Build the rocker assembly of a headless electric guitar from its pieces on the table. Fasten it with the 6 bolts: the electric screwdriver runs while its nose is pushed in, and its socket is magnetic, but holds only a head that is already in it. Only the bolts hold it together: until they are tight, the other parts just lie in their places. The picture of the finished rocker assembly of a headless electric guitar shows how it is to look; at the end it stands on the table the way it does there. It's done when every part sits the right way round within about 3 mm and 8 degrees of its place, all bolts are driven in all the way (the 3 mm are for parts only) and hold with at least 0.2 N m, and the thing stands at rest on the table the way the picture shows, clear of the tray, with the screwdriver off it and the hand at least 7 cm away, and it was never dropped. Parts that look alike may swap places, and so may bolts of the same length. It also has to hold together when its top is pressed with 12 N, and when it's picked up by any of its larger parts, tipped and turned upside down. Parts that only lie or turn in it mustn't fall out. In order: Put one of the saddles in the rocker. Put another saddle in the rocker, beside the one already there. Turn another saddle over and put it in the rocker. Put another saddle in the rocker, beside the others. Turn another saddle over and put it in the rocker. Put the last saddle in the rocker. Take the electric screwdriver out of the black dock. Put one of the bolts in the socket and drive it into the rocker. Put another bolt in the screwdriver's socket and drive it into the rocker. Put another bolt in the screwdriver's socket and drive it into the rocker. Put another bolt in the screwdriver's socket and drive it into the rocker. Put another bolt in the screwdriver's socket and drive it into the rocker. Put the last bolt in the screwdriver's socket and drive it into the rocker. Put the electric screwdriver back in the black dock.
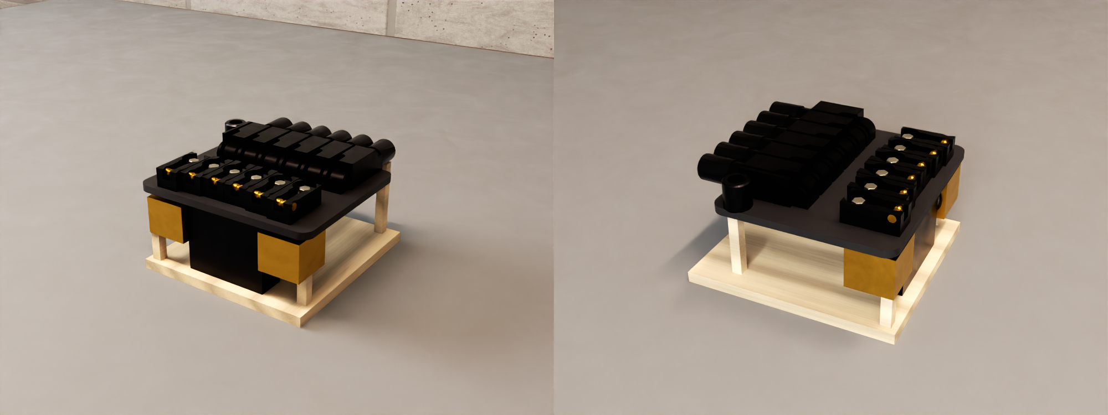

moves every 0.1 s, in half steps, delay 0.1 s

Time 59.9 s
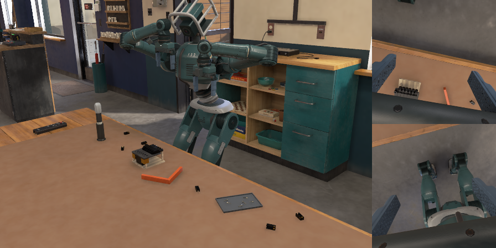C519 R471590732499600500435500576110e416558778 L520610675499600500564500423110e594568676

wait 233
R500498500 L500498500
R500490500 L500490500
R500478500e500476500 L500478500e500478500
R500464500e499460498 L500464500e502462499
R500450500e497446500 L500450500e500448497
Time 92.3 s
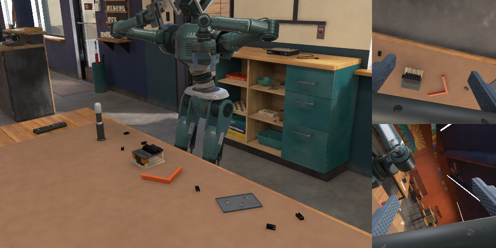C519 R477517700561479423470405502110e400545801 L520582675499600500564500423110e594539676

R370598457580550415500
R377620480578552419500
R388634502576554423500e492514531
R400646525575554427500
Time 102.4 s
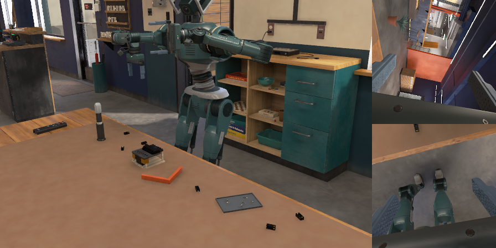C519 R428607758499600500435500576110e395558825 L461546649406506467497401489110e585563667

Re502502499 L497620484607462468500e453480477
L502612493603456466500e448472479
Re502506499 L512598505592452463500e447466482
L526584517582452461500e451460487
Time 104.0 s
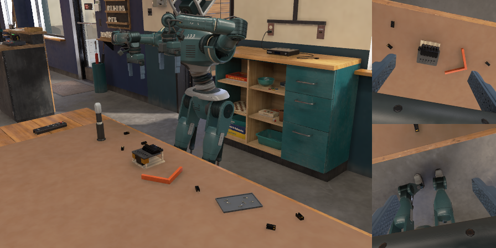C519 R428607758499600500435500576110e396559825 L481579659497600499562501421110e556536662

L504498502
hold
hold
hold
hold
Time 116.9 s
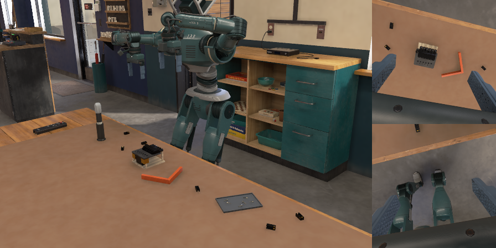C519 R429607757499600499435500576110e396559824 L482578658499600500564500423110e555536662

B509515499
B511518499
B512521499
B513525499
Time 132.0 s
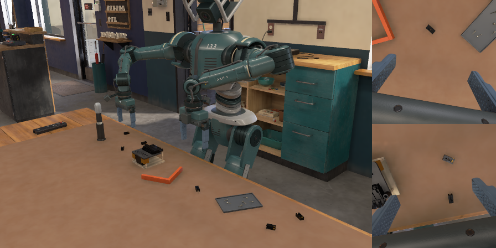C519 R423648671500600500437500578110e423573744 L506631563499600500562500422110e576553551

R459568535 L512600519
R463558528 L509596516e480548496
R475538520e503506500 L509588516
R487520512 L508574515e480538499
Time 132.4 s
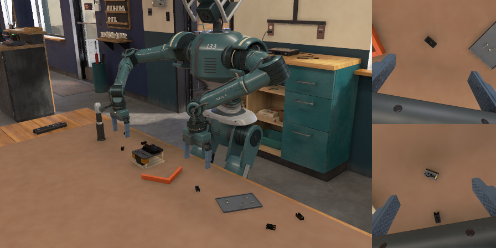C519 R415663678500600500437500578110e425577747 L508653567499600500562500422110e571562550

R494508505e500498497 L507550510
L505532506e496520501
L501510501
L504508502499500499500
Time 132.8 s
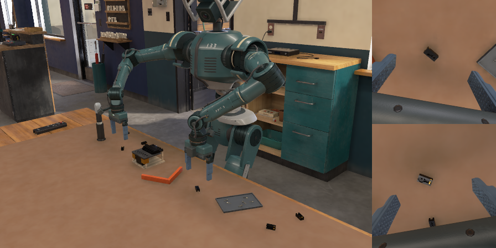C519 R413665680499600499437500578110e425577747 L509664569499600500562501422110e568567550

hold
L500498500
hold
hold
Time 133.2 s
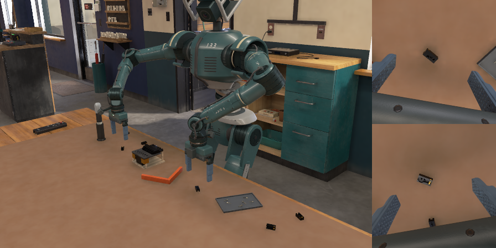C519 R413666680499600499437500578110e425577747 L509665570500600499562500422110e568568550

hold
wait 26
R501500510 L505500493
R500502521 L513500485
R499500544 L530498468e545506502
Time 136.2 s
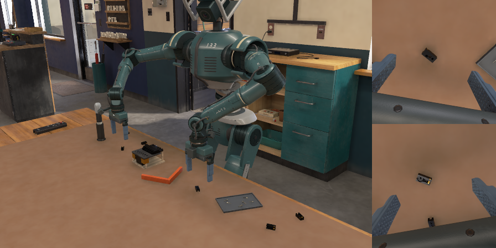C519 R413666681499600499437500578110e425577748 L510665569500600499562500422110e568568550

R495498566 L545498448
R496498588 L557500432
R496502600 L563502424
R499502606501500499500 L568504420
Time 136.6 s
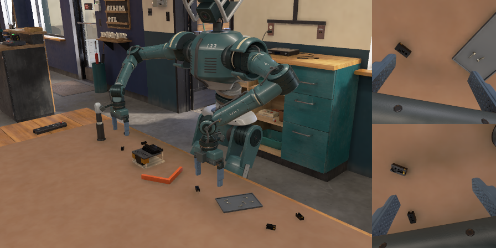C519 R412666696499600499437500578110e430574758 L520665557500600500562500422110e580568551

R498498605 L571502420
R495498602 L569502421
R494500600 L568502423
R494502595 L568502420
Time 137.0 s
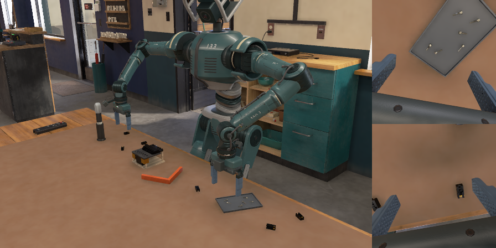C519 R411665718500600500437500578110e440568772 L534665540499600500562500422110e593568554

R494504583 L569500419
R496504561 L571498420500500500500e521494508
R497502541 L571498420
R498500518 L569496421
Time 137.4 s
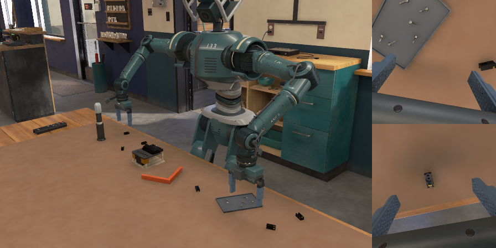C519 R410666734500600500437500578110e448563778 L549665523499600500562501422110e599568557

L570498423
L565498425
R500500500 L556500433
L542500448
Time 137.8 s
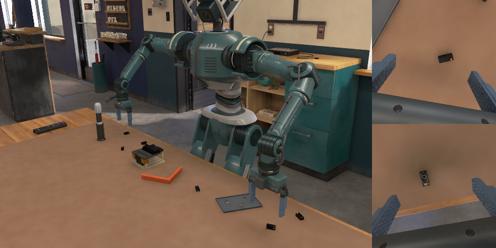C519 R410666736500600500437500578110e449563779 L563665507499600500563501422110e600568557

L530500468
L515500484
L505500493
hold
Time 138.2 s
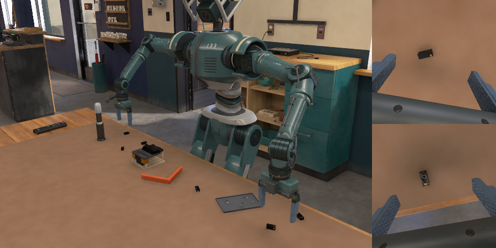C519 R410666736500600500437500578110e449563779 L569665501499600500562501422110e598570556

hold
hold
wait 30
L506500503
L511500509
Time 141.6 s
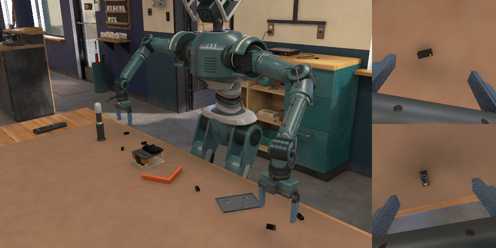C519 R410666735500600500437500578110e449563779 L569665501499600500562500422110e598570556

L526500517
L544500528
L563500540
L574498549
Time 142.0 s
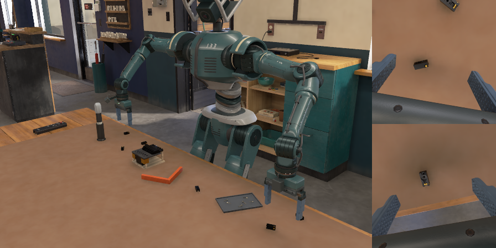C519 R410666735500600500437500578110e449563779 L576665505499600500562500422110e603569559

L574500549
L567504544
L549506534
L533504521
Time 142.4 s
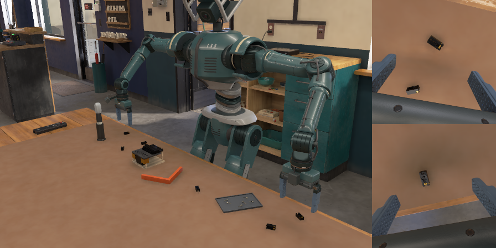C519 R410666736500600500437500578110e449563779 L590665515499600500563500422110e616566568

L518502511
hold
hold
hold
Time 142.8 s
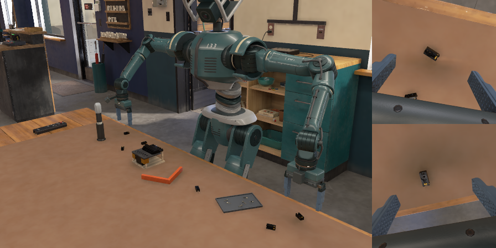C519 R410666735500600500437500578110e449563779 L594666517499600500562500422110e620565570

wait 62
R500500500500498500460
R499500499500494500460
R499500496500488500460
R499502496500480500460
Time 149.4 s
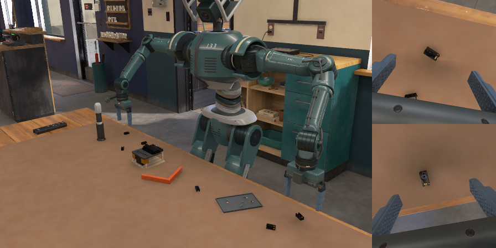C519 R410666735500600500436500577099e449563779 L593666517499600500562500422110e619565570

R500502497500472500460
R501502499500466500462
R503504497500464500500
R502504496500464500500
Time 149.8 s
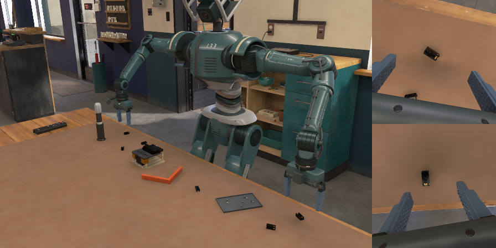C519 R410666735500600500422500563063e448563779 L593666517499600500562500422110e619565570

R502502496500464500500
R502502496500462500500
R502502496500462500500
R502502496500464500500
